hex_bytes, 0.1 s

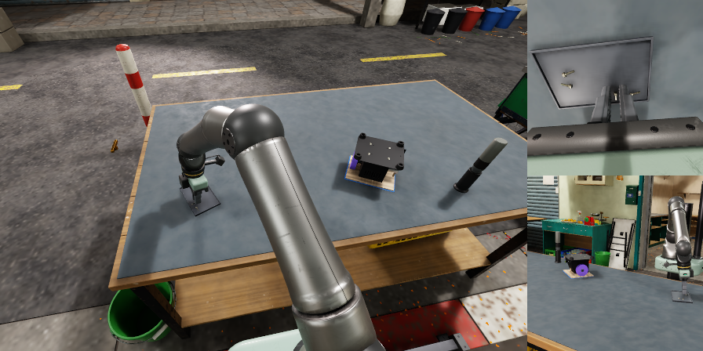R -231 669 545, -10 99 -7, 54 0 -84, 11. Base. Camera 693, 0 71 70, 100 0 0

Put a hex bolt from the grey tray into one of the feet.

8027FF819800800800E62800800800
